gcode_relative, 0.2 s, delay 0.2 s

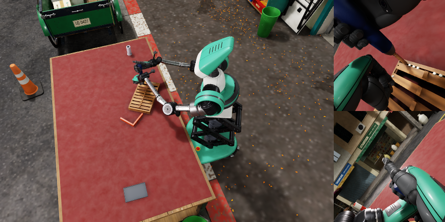R 662 -88 216, 13 99 5, 99 -13 3, 0, tips 67 94 80, 21 46 83, 5 41 79, -12 38 73, -29 44 75. L 652 -85 64, 0 0 -100, -79 61 0, 0, tips 21 -44 81, 17 -48 125, 7 -43 74, -10 -40 66, -22 -39 59. Base. Camera 129 1146 1579, 13 -55 -83, -98 -21 -2

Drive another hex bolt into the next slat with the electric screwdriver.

T2 G91 G1 X0.0 Y0.0 Z0.0 A0.0 B0.0 C0.0 S0.2
